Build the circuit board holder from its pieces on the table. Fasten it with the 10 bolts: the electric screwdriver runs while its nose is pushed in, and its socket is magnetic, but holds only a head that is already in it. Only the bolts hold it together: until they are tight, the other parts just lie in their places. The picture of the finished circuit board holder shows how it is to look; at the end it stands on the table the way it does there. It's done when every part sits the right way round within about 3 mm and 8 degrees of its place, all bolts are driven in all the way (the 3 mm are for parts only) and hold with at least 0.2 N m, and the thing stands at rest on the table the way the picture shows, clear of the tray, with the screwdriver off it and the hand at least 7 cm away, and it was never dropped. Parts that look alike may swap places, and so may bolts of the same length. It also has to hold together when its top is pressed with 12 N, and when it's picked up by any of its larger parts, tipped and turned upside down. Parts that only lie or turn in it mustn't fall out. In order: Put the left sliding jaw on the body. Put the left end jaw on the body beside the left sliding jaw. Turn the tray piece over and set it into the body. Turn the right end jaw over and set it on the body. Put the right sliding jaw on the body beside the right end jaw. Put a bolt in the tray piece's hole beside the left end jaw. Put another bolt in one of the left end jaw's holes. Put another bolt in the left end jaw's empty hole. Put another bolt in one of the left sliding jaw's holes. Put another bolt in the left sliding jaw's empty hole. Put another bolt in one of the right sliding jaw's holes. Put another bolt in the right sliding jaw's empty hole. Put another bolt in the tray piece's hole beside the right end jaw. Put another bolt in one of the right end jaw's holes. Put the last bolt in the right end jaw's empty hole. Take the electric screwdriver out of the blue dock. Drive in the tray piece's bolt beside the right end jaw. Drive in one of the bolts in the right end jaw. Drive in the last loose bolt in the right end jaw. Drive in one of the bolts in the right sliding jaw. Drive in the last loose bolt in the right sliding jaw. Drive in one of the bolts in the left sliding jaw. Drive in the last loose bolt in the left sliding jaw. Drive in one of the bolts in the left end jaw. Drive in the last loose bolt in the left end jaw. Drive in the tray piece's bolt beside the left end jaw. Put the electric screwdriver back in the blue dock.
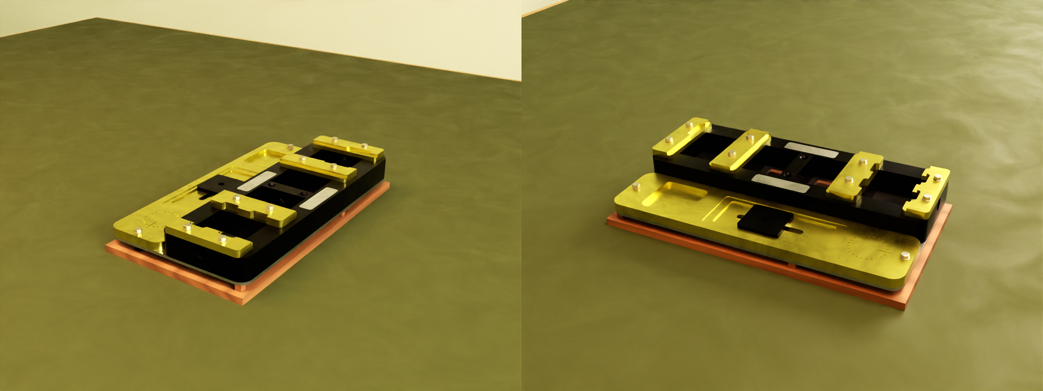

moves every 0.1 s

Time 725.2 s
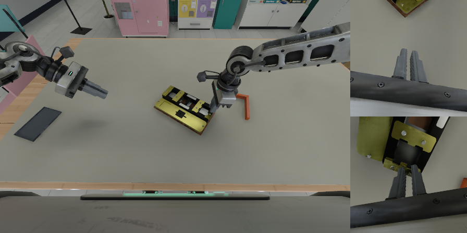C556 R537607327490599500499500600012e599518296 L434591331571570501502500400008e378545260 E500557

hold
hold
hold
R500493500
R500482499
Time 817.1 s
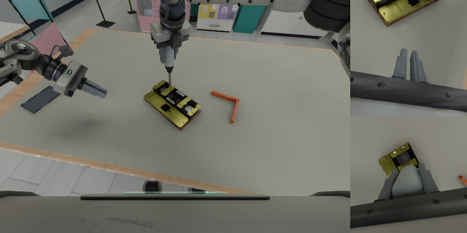C556 R492572360486597522586500551037e559512308 L434590331571571501502499400008e378545260 E500557

hold
hold
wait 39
R500502500
R498492500
R494485505
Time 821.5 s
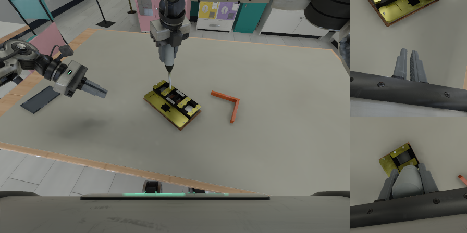C556 R492570360487597522586500551037e559511308 L434590331571571501502499400008e378545260 E500557

R484485518
R478490527
R480497525
R487498518
R494498509
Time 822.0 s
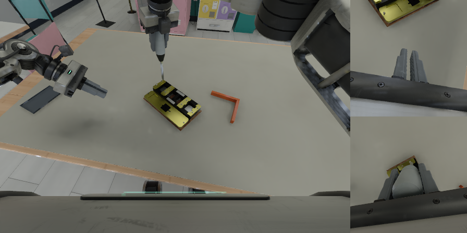C556 R483567371486597522586501551037e541515307 L434590331571571501502499400008e378545260 E500557

hold
hold
hold
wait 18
R499499499
R497502498
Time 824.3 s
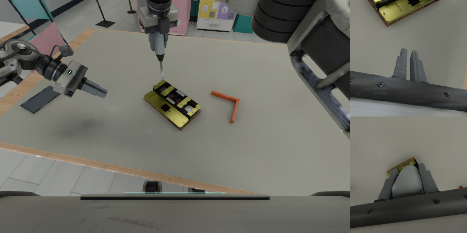C556 R483567371486597522586501551037e540515307 L434590331571571501502499400008e378545260 E500557

R494505497
R495506498
R498505499
R500504500
R499506499
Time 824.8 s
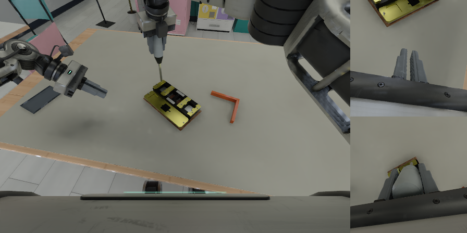C556 R481569370487597523586500551037e539516307 L434590331571571501502499400008e378545260 E500557

R499508500
R499508500
R499507500
hold
hold
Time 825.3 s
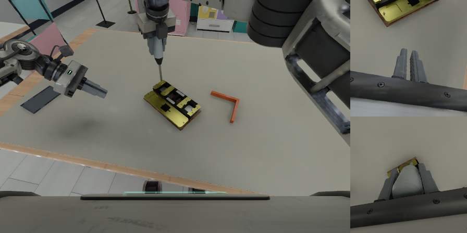C556 R481570371487597523586500551037e539517307 L434590331571571501502500400008e378545261 E500557

hold
hold
hold
hold
hold
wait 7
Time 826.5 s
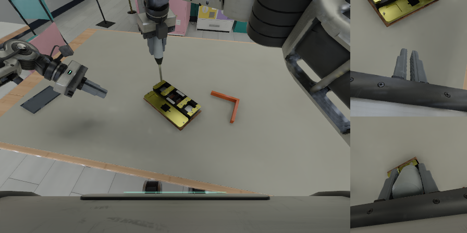C556 R481570370487597523586500551037e539517307 L434590331571571501502500400008e378545261 E500557

hold
hold
hold
R499505500
R500498500
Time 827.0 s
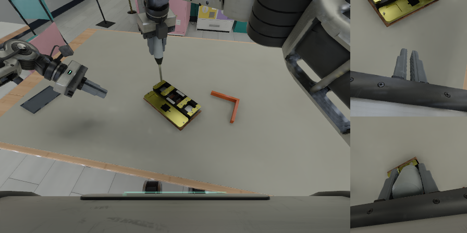C556 R481570370487597522586500551037e539517307 L434590331571571501502499400008e378545260 E500557

R501492501
R504492502
R507491503
R506494502
hold
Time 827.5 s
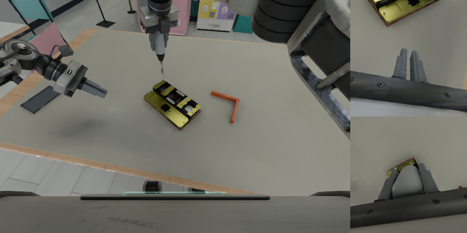C556 R483567371486597522586501551037e540515307 L434590331571571501502499400008e378545260 E500557

hold
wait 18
R500499499
R497501498
R494504497
R494506497
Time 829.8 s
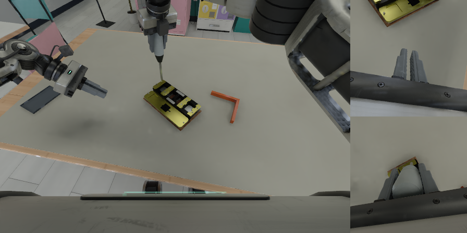C556 R482569370486597522586501551037e540516307 L434590331571571501502499400008e378545260 E500557

R498506499
R499505499
R499506499
R500506500
R500508500
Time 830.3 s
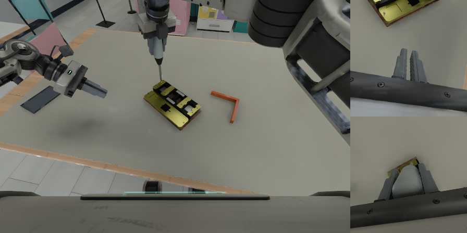C556 R481571370486597522586501551037e539517307 L434590331571571501502500400008e378545260 E500557

hold
hold
hold
hold
hold
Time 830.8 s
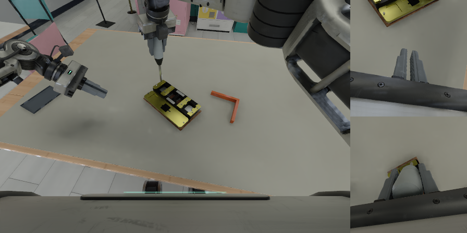C556 R481571370486597522586500551037e539517307 L434590331571571501502499400008e378545260 E500557

hold
hold
R500506500
hold
R500506500
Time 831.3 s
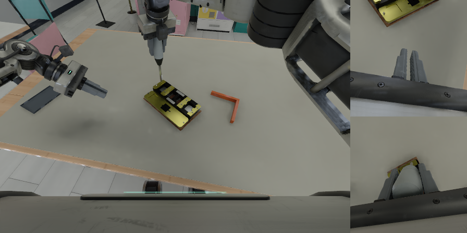C556 R481571370486597522586500551037e539517307 L434590331571571501502499400008e378545261 E500557

R500506500
hold
R500506500
hold
hold
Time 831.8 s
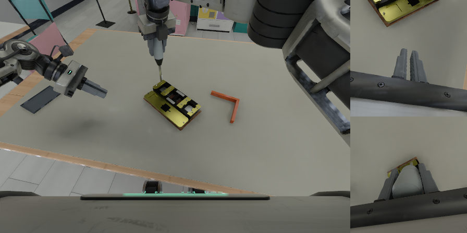C556 R481571370486597522586500551037e539517307 L434590331571571501502500400008e378545261 E500557

R500506500
hold
hold
hold
hold
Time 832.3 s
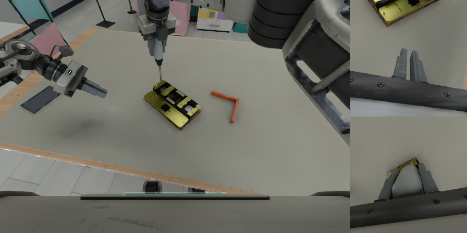C556 R481572370486597522586500551037e539518307 L434590331571571501502499400008e378545261 E500557

R500506500
hold
hold
R500506500
hold
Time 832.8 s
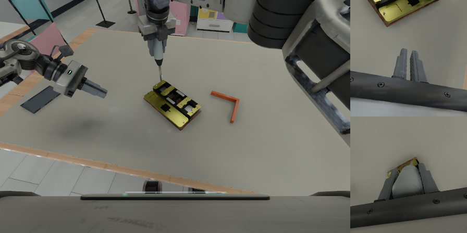C556 R481572370486597522586500551037e539518307 L434590331571571501502500400008e378545261 E500557

hold
R500506500
hold
hold
R499506500
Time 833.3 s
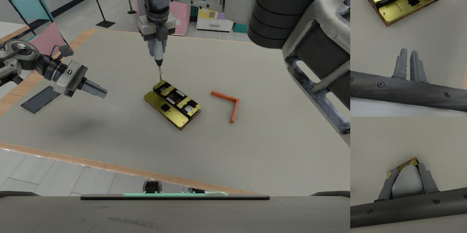C556 R481572370486597522586500551037e539518307 L434590331571571501502499400008e378545261 E500557

hold
hold
R500506500500500500500
hold
hold
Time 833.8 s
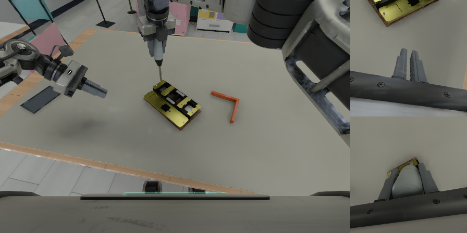C556 R481572370487597523586500551037e539518307 L434590331571571501502500400008e378545261 E500557

hold
hold
hold
hold
hold
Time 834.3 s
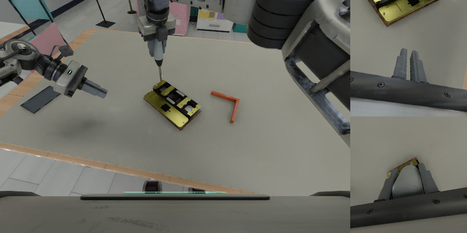C556 R481572370487597522586500551037e539518307 L434590331571571501502499400008e378545261 E500557

hold
hold
hold
hold
hold
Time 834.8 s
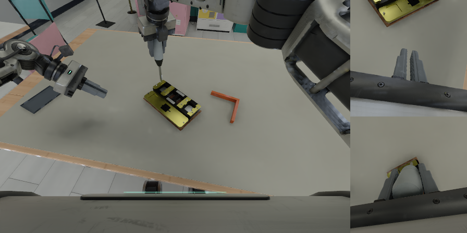C556 R481572370487597522586500551037e539518307 L434590331571571501502499400008e378545260 E500557

hold
hold
hold
hold
hold
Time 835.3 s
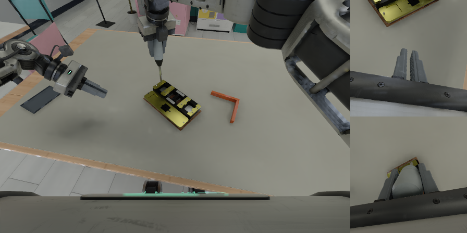C556 R481572370487597522586500551037e539518307 L434590331571571501502499400008e378545261 E500557

R500499500
R500492500
R497489496
R492485491
R490488489
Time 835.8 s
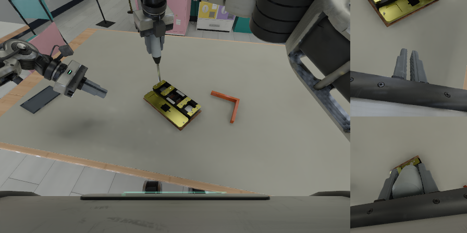C556 R479567368487597522586500551037e539515307 L434590331571571501502499400008e378545260 E500557

R491495492
R495499495
hold
hold
hold
hold
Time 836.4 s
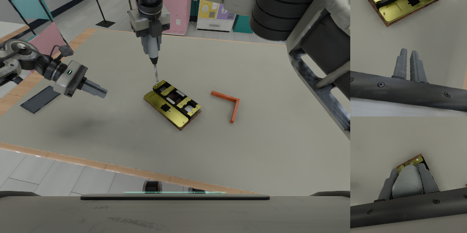C556 R477567366487597522586500551037e539514306 L434590331571571501502499400008e378545260 E500557

hold
hold
hold
hold
hold
hold
hold
R500499500
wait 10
R499500498
R496503495
R496505494
R497506496
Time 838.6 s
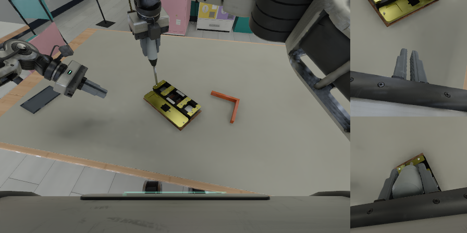C556 R476569364487597522586500551037e539515306 L434590331571571501502499400008e378545260 E500557

R499505499
R499506500
R499506500
R499507500
R500507500
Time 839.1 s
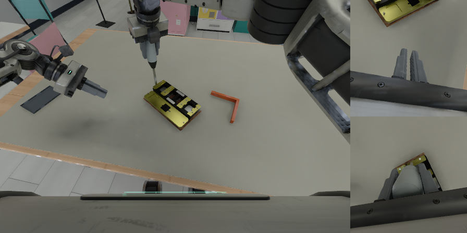C556 R475571364487597523586500551037e538516307 L434590331571571501502500400008e378545260 E500557

R500506500
hold
hold
hold
hold
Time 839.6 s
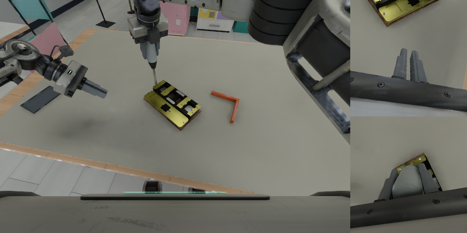C556 R475571364487597523586500551037e539516307 L434590331571571501502499400008e378545261 E500557

hold
hold
R500506500
R500507500
hold
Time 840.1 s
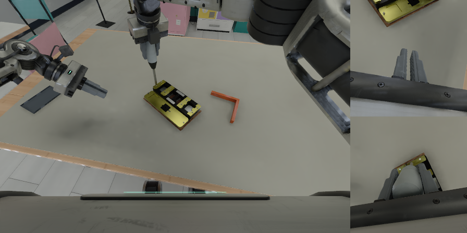C556 R475571364487596523586500551037e539516307 L434590331571571501502500400008e378545261 E500557

hold
hold
hold
R499507500
hold
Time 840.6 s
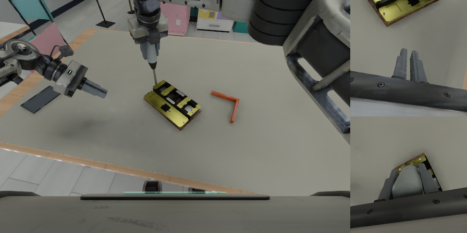C556 R475571364487597523586500551037e538516307 L434590331571571501502500400008e378545261 E500557

hold
hold
hold
hold
hold
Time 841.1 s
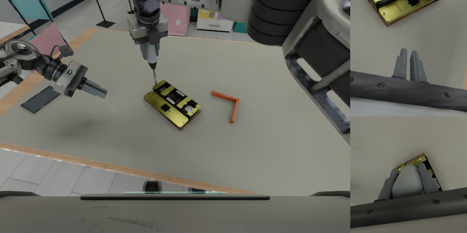C556 R475572364487597523586500551037e538516307 L434590331571571501502500400008e378545261 E500557

hold
hold
hold
R500506500
hold
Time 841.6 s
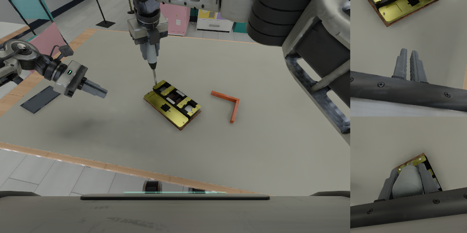C556 R475572364487597523586500551037e538516307 L434590331571571501502500400008e378545261 E500557

hold
hold
R499506500
hold
R500506500
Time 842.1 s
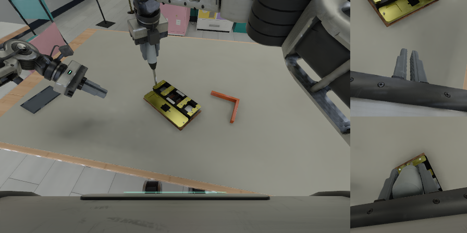C556 R475572364487597523586500551037e538516307 L434590331571571501502500400008e378545261 E500557

hold
R500506500
hold
hold
R500506500
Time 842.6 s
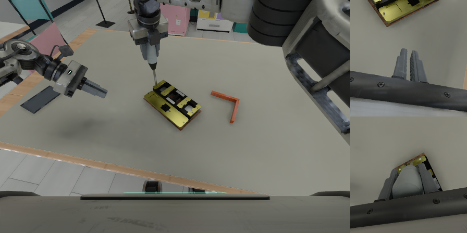C556 R475572364487597523586500551037e539516307 L434590331571571501502500400008e378545261 E500557

hold
hold
hold
hold
hold
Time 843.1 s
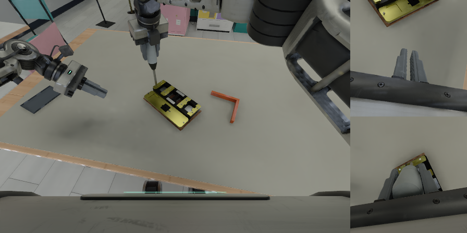C556 R475572364487596523586500551037e539517307 L434590331571571501502499400008e378545261 E500557

hold
hold
hold
hold
hold
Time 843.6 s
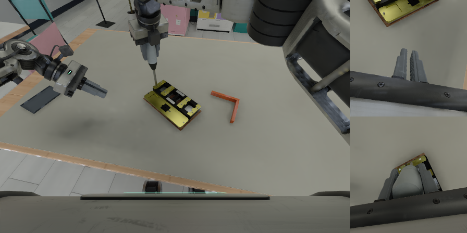C556 R475572364487596523586500551037e539517307 L434590331571571501502500400008e378545261 E500557

hold
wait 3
R500503500
R498493499
R495485496
R485486486e493488496
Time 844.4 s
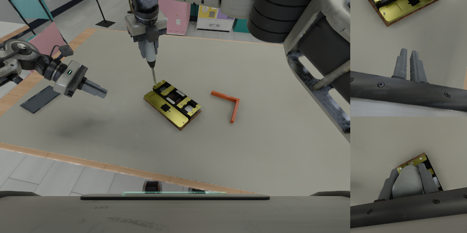C556 R474569363487597522586500551037e538515306 L434590331571571501502499400008e378545260 E500557

R480492478
R484506483
R493513493
R499510498
hold
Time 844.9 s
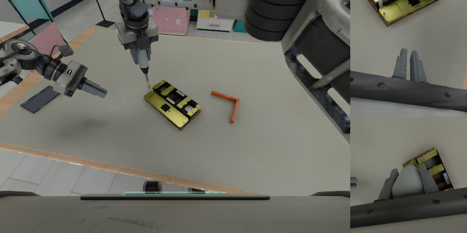C556 R468572357487597522586500551037e536514305 L434590331571571501502499400008e378545260 E500557

hold
hold
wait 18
R499500499
R496503496
R493506493
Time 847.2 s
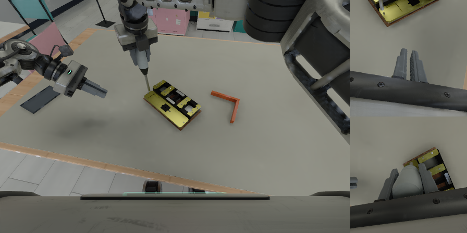C556 R467573356487597522586500551037e536514305 L434590331571571501502499400008e378545260 E500557

R495506495
R498506498
R500505499
R500505499
R500508500
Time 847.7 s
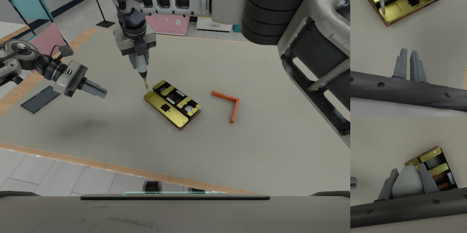C556 R466575355487597523586500551037e535515306 L434590331571571501502499400008e378545260 E500557

R500509500
hold
hold
hold
hold
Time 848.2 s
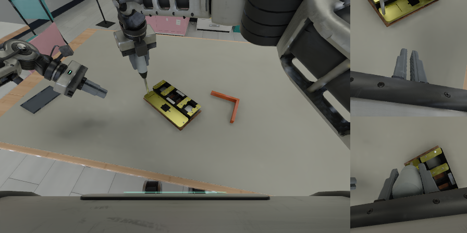C556 R466576355487597523586500551037e535516306 L434590331571571501502499400008e378545261 E500557

hold
hold
hold
R500507500
hold
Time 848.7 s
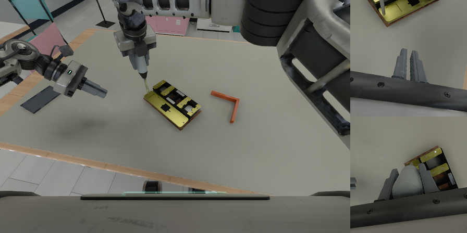C556 R466576355487597523586500551037e535516306 L434590331571571501502500400008e378545261 E500557

R500507500
hold
hold
R500507500
hold
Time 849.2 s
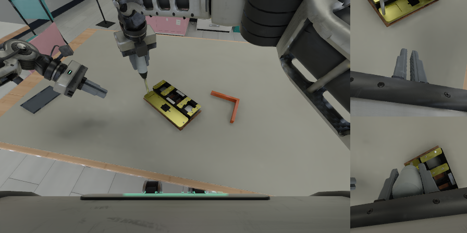C556 R466576355487597523586500551037e535516306 L434590331571571501502500400008e378545261 E500557

hold
R499507500
hold
hold
R500507500
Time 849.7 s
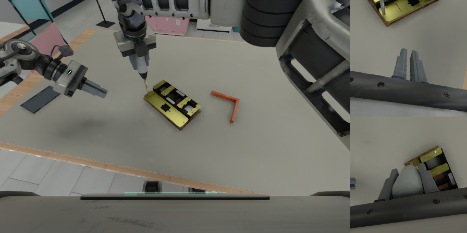C556 R466576355487597523586500551037e535516306 L434590331571571501502500400008e378545261 E500557

hold
R500507500
hold
hold
R500507500
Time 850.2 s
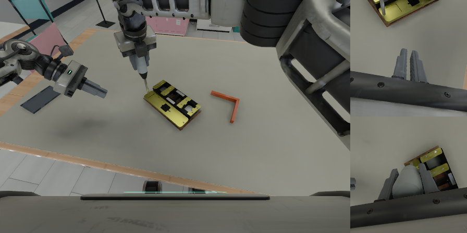C556 R466576355487597523586500551037e535516306 L434590331571571501502500400008e378545261 E500557

hold
hold
R500507500
hold
hold
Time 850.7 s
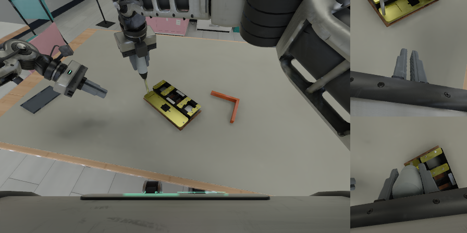C556 R466576355487597523586500551037e535516306 L434590331571571501502500400008e378545261 E500557

R500507500
hold
hold
R500507500
hold
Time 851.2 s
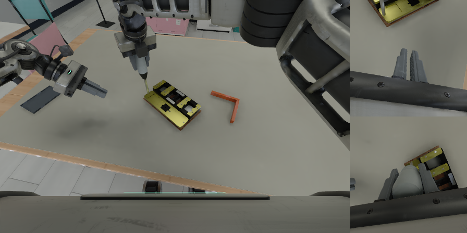C556 R466577355487597523586500551037e535516306 L434590331571571501502500400008e378545261 E500557

hold
R500507500
hold
hold
hold
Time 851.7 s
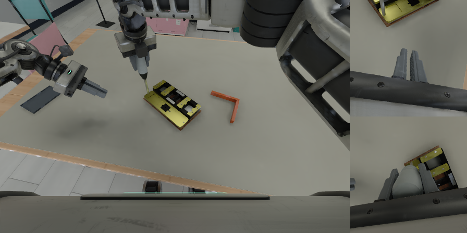C556 R466577355487597523586500551037e535516306 L434590331571571501502500400008e378545261 E500557

hold
hold
hold
hold
hold
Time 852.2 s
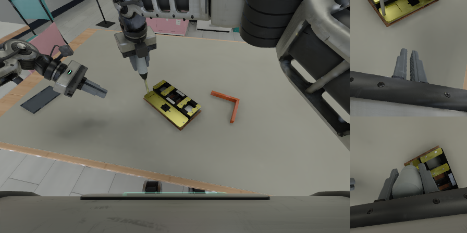C556 R466577355487597522586500551037e535516306 L434590331571571501502499400008e378545261 E500557

hold
hold
hold
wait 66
R500503499
R502493499499502500500
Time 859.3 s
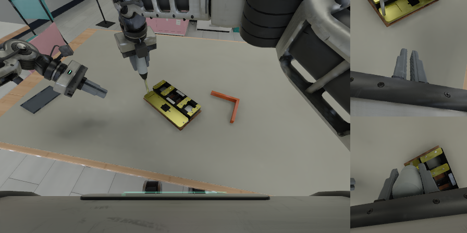C556 R466577355487597523586500551037e535516306 L434590331571571501502499400008e378545260 E500557

R506480498498505500500
R517470495498509500500
R529467492498511500500
R542480490498511500500
R550493489498511500500
